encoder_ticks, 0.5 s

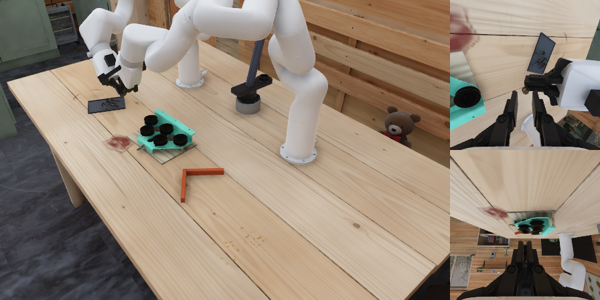R joints 17 0 -30 144 56 65 39, 420 -246 127, 0 77 -64, -100 0 0, 5. L joints 13 26 42 112 11 24 39, 418 -189 171, -1 -54 -84, 0 -84 54, 23. Camera 890 962 810, -49 -61 -62, -78 62 0
2246,2048,1710,3684,2684,2785,2497,5,2200,2343,2523,3318,2176,2318,2492,23

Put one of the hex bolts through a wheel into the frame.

2246,2048,1710,3684,2684,2785,2497,0,2225,2369,2504,3303,2160,2304,2502,23
